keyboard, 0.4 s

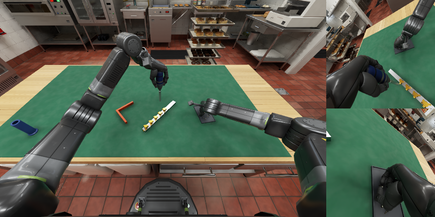R 256 590 463, 1 100 4, 30 -4 95, 1, tips 18 35 106, 19 59 108, 6 43 74, -9 40 66, -21 39 60. L -19 337 454, 0 100 1, -87 1 -50, 25, tips 19 -26 124, 23 -67 125, 6 -64 125, -10 -43 56, -22 -42 50. Base. Head 0 46. Camera 588, 0 76 65, 100 0 0

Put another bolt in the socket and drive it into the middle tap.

R> r1 x1 thumb 1 6 -3 index 1 -6 -2 middle 1 0 -3 ring -1 0 -2 little 0 1 -1 L> x15 thumb 1 0 0
